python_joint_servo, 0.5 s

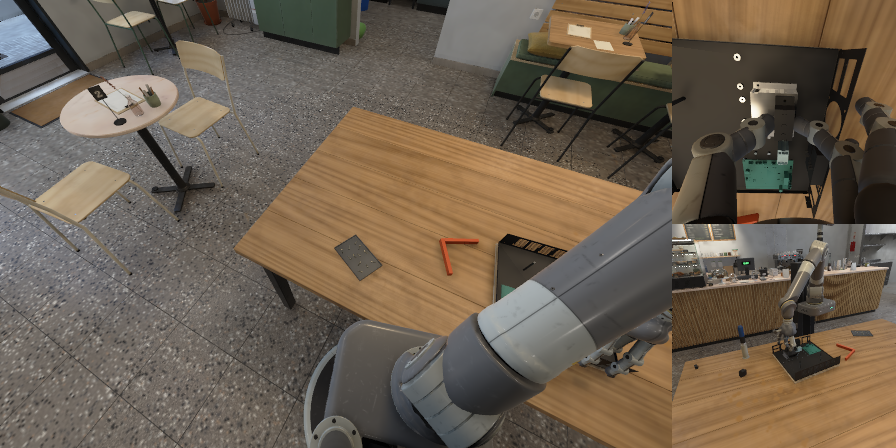R joints 38 37 -30 107 11 51 94, 300 -465 75, -2 1 -100, -99 16 2, 19, tips 0 -23 176, 30 95 176, 0 20 178, -30 94 176. Torso joints 700. Base. Head 12 56. Camera 9 171 798, 55 12 -83, 21 -98 0
arm.servo_j([0.669, 0.645, -0.522, 1.867, 0.197, 0.885, 1.642])
arm.gripper.move(0.019)
arm.move_thumb(0.000, -0.023, 0.176)
arm.move_index(0.030, 0.095, 0.176)
arm.move_middle(0.000, 0.020, 0.178)
arm.move_ring(-0.030, 0.094, 0.176)
torso.move(0.700)
base.move(0.000, 0.000, 0.000)
head.move(0.209, 0.977)

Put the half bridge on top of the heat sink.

arm.servo_j([0.663, 0.654, -0.525, 1.864, 0.198, 0.881, 1.655])
arm.gripper.move(0.005)
arm.move_thumb(0.000, -0.018, 0.174)
arm.move_index(0.030, 0.094, 0.176)
arm.move_middle(0.000, 0.011, 0.175)
arm.move_ring(-0.030, 0.095, 0.176)
base.move(0.000, 0.000, -0.001)
